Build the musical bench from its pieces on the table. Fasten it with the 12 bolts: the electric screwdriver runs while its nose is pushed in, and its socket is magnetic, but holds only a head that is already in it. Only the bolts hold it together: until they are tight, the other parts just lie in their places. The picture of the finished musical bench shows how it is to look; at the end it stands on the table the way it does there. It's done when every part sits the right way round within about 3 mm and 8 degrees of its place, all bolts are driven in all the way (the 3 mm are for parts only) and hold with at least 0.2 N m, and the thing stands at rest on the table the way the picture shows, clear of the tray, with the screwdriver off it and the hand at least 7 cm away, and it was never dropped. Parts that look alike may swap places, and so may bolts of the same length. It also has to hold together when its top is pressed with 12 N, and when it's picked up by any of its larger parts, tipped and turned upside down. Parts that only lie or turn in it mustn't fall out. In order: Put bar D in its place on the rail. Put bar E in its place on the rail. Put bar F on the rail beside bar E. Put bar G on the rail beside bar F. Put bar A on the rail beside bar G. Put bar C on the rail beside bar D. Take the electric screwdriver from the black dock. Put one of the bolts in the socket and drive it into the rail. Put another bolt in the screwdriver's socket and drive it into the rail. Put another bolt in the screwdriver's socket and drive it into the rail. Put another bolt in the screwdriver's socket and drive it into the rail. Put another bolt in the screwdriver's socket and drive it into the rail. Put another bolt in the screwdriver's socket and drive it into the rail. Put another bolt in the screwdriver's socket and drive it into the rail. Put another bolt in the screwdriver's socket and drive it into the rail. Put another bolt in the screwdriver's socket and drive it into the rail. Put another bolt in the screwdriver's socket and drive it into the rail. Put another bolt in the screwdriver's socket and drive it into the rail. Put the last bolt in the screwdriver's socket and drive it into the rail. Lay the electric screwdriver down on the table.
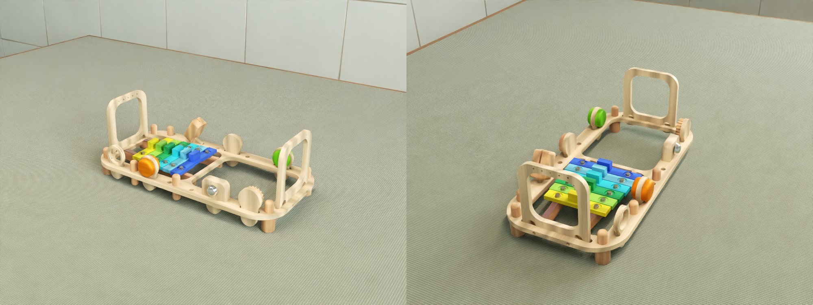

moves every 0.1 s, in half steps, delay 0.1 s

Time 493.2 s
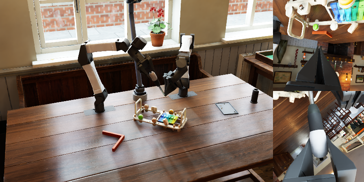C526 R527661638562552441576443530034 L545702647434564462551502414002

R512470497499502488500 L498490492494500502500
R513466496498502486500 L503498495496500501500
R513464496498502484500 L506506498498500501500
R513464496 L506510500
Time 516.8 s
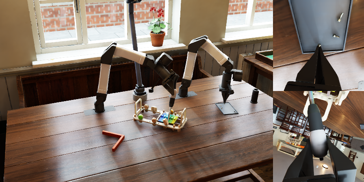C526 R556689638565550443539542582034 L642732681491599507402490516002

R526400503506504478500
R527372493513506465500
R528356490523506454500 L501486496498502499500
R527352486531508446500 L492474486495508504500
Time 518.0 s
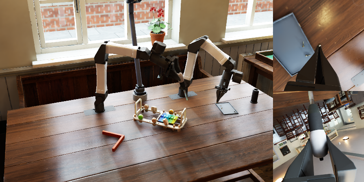C526 R564663635589526462545462581034 L622722665463592490421475556002

R503492497534490437500 L396472440462546542500
R511492503526490445500 L400466447462542542500
R519482507515494456500 L406460453463538537500
R519470509507496465500 L415460461468530534500
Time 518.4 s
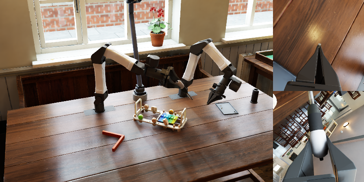C526 R565672635595512471530436570034 L604717654439577483446475581002

R516458506 L427462468476522525500
L444466476483514515500
L462472484490508509500
L476478490495504504500
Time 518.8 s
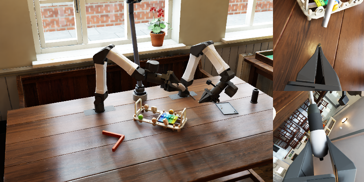C526 R567675636595508471527432569034 L593711649427566481460481590002

L486484496
hold
R507448504497498480500
hold
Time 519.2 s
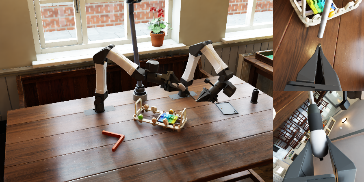C526 R567675636595508471527433569034 L591709649426565482461481590002

hold
R505444503
hold
hold
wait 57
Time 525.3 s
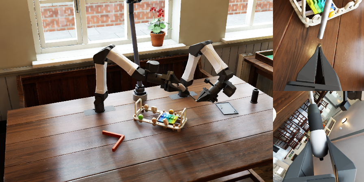C526 R567675636595509471527432569034 L591709649426565482461481590002

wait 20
L497494497
L496494495499500502500
L496492493497500505500
L495490491495500505500
L493492491
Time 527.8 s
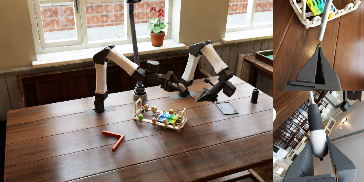C526 R567675636595509471527432569034 L590708648425563481462482591002

L494492493
L496492495498500501500
R505444505497498480500 L496492495
L497492497498500501500
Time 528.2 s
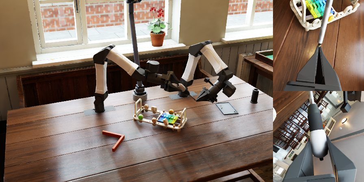C526 R567675636596509472527432569034 L589707647424562480462482591002

R505446503 L497490497
R505448503497498482500 L497490497498500501500
R505452505 L497490497
R506454507498496484500 L495490497499500502500
R506454507 L493490498
R505456511 L493492498
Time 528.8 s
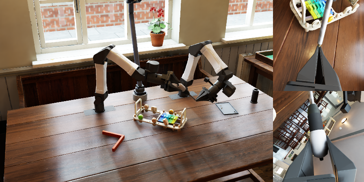C526 R567675636596508472526432569034 L589707647424562480462482591002

R505456511500496484500 L491490496497498505500
R506458513500494485500
R506458513 L491490496
R506456513501496487500 L491492496498498499500
R506452513505502488500 L493492498497494488500
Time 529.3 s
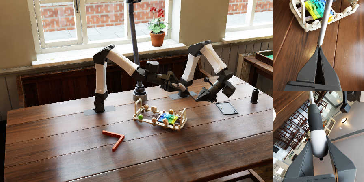C526 R567675636596509472526432569034 L588707647424562480462482591002

R507450510512508490500 L494492500496488476500
R511450509519514493500 L496492499491482469500
R513454509522516496500 L497492497488478470500
R513456511524518496500 L496492495482474480500
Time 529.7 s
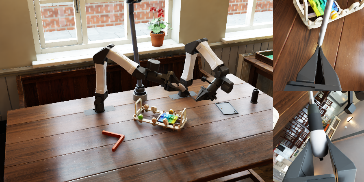C526 R567675636592515465535428560034 L589708647438574474454491588002

R513460511524518497500 L496492493478474487500
R514464513524518497500 L492496494476476490500
R516464512524518497500 L490494493475478490500
R518464512526518497500 L492494494473478491500
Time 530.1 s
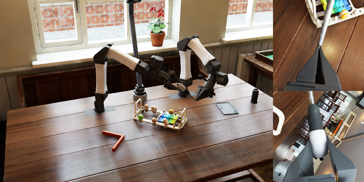C526 R567676636585527455548424545034 L589709647452577458441507580002

R518464512526518497500 L492490494473478491500
R518464512526518497500 L492490494473478491500
R517464510521514494500 L493486491475482492500
R517468508514508492500 L492484494
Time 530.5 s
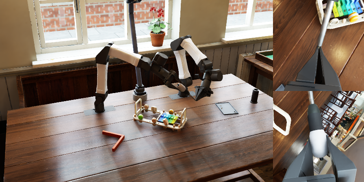C526 R567676635576540449558423526034 L589711646466574443431522569002

R516466506507504488500 L493484496490496501500
R516460504502502485500 L493490498495500504500
R515454502500502484500 L498498499499500502500
R516450498499502482500 L502506501499500502500
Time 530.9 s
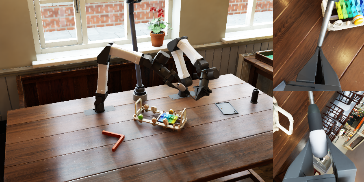C526 R567676635573543447560423521034 L590710646470573439429526565002

R517448495 L505512505501500502500
L506514507
R516444500499502480500 L507512504
hold
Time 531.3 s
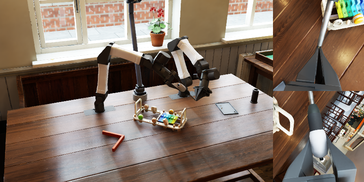C526 R567677635573544447561423521034 L590711647469573439429525566002

hold
hold
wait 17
L505506503502498499515
R516442498499500480500 L502500501502500499508
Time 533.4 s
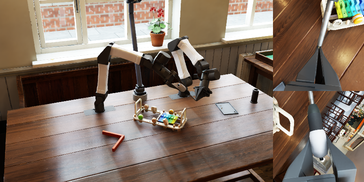C526 R567677635573543447561423521034 L590711647469572438429525566009

R516442500 L498498501502502499500
hold
L504496499500500500500
L504494501
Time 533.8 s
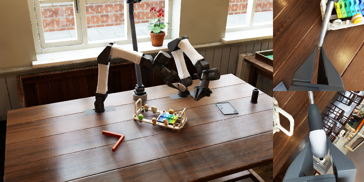C526 R567676635573544448561423521034 L590711647468573439429524566010

L505490505498500499500
L510486514
R515440496 L516482520499504496500
R510432491 L520488528499512490500
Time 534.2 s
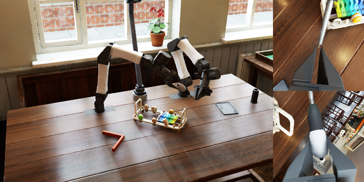C526 R567676635573544448561423521034 L591710648468572439429525566010

R507430488495498481500 L523498529499524482500
R504432486489492489500 L523508529500536471500
R506432486483484499500 L521516523500548463500
R511428487475474509500 L519520522500556456500
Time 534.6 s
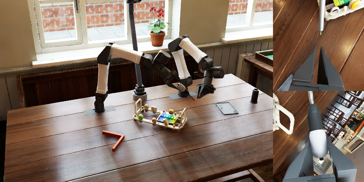C526 R566676634573546450564428527034 L595710654468577445447534578010

R518430489469466515500 L520522519500560454500
R520438490464458520500 L522524521500564454500
R519448493463454525500 L524524518500566456500
R516454491461450525500 L528524519501566458500
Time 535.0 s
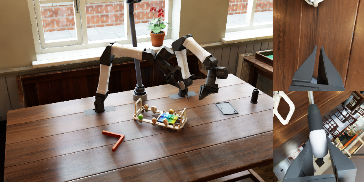C526 R567672633574554459567449554034 L598714658471585457490542590010

R512456490461446525500 L533522520501568460500
R507460490461444523500 L539522520504568462500
R505464488462446521500 L543520519504570463500
R505474488467448515500 L547520518505572467500
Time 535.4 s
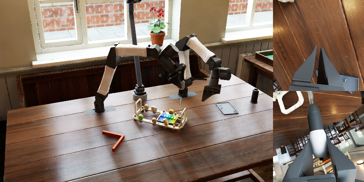C526 R566672632572564472552478583034 L604717662476592469536538585010

R507486488472456510500 L548518518504574470500
R505496488478466502500 L548516518505572474500
R505496488482478497500 L539510512505554480500
L522504506503532489500
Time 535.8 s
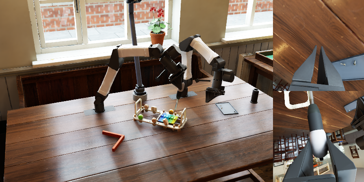C526 R565676630571568480533493594034 L611720665481596481572527564010

R509480493 L511502501
hold
L501500498
hold
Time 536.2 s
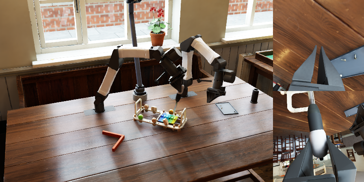C526 R565678630569569481532494595034 L612720665481597482576526560010

L506500498501504498500
L511502501501510496500
R513468494 L524504504504528491500
R512478492 L540506508506550486500
R514482490 L554506508510566483500
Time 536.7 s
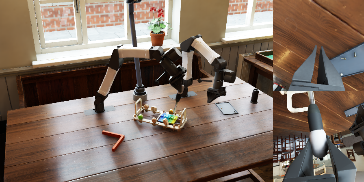C526 R565678630570569481532494595034 L614720666482597484580523555010

R514478490 L558504507510574483500
R514470492 L559504502510576485500
L560504500511576487500
L559506496514574490500
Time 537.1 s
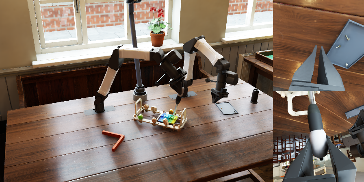C526 R565682629569569481532494595034 L624721667489599498598512513010

L557508495512570492500
L548516493510558493500
L537526492509544495500
L525528491505528496500
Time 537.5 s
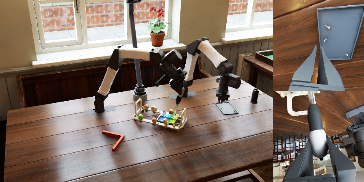C526 R565682629569569481532494595034 L633723667494599508597507475010

L515526494
L507516496
hold
hold
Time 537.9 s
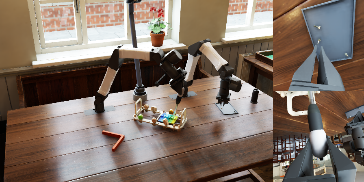C526 R565682629569569481532494595034 L636726666497599509594506467010

L499506502502502501500
hold
hold
hold
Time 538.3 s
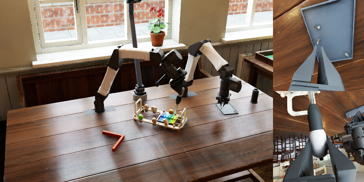C526 R565682629569569481532494595034 L636727666496599510594507467010

hold
hold
hold
hold
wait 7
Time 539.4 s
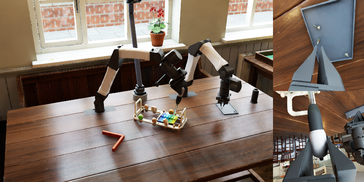C526 R565682629569569481532494595034 L636727666496599510594507467010

hold
hold
hold
hold
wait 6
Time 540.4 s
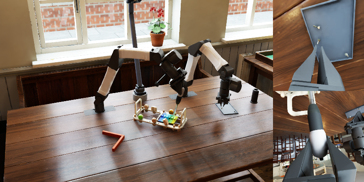C526 R565682629569569481532494595034 L636727666496599510594507467010

hold
hold
hold
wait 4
L499504502502502499497
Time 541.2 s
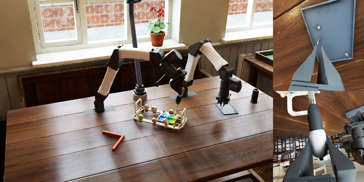C526 R565682629569569481532494595034 L636727666496599510594507467010

R510464493 L499504502502504499500
R510466493 L499506502500506500497
R510470493 L498508501501508502500
R510470493 L496512499
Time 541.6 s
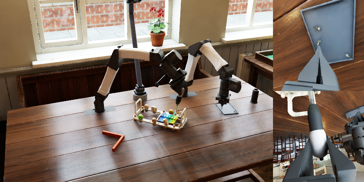C526 R565683629569569481532494595034 L636727666496599510593507465000

R510470493 L496516499
L496520501
R511466495 L499520502
L503516503
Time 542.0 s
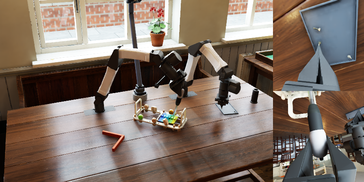C526 R565684629570569481532494595034 L636730666496599510593507464000

R510466493 L507508504
R512464492 L510504506
R513462494 L513504511
L513498509
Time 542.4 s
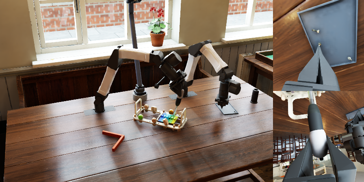C526 R565685629570569481532494595034 L637730667496599510593507463000

R512462492 L510488506
L505482503500500500510
L504478501
L504480501
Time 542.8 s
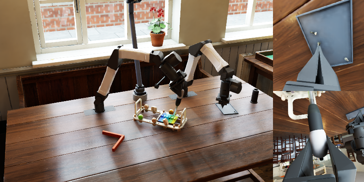C526 R565685629570569481532494595034 L638728668496599511593508463010

L504484499
hold
hold
hold
hold
L504494499
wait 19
R511462495493500483500
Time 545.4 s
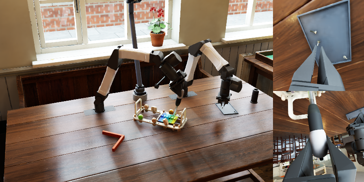C526 R565685629570569481532494595034 L638727668496599511593508463010

R506460498492500479500
R501462498492500477500
R499460496492500477500
R501462496492500479500
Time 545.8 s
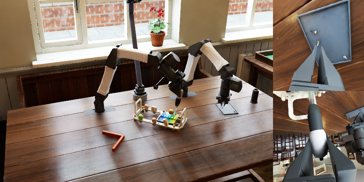C526 R563685629572566480532494595034 L638727668496599511593508463010

R504462499493500481500
hold
R509462493496500485500
R512464492
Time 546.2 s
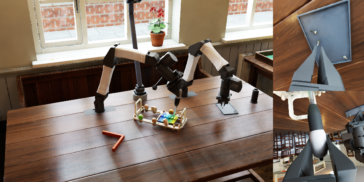C526 R562685630574564479531494595034 L638727668496599511593508463010

R515464494
R517464493
R519464495
R517464493
R512466490
R507472496
R499478498
R492482500494500485500
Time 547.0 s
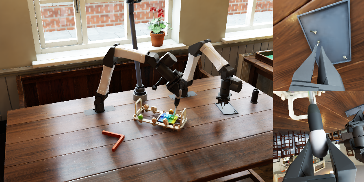C526 R562685630575563479531494595034 L638727668496599511593508463010

R488486503494500485500
R486488502494500485500
R484490500494500485500
R483492505494500485500
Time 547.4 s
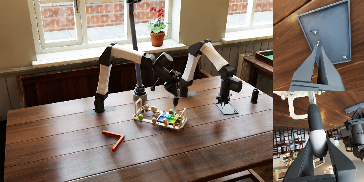C526 R559684631579558478531494595034 L638727668496599511593508463010

R483494505494500485500
R484496502495500489500
R488496501495500491500
R491496498
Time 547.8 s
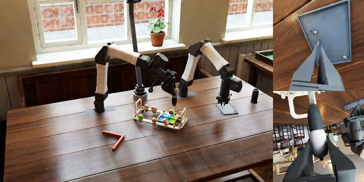C526 R556684632582552477531494595034 L638727668496599511593508463010

hold
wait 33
R502506499501500504500 L501502498
R504518501504502515500 L497510497
R498538501506502523500 L496518499500502500500
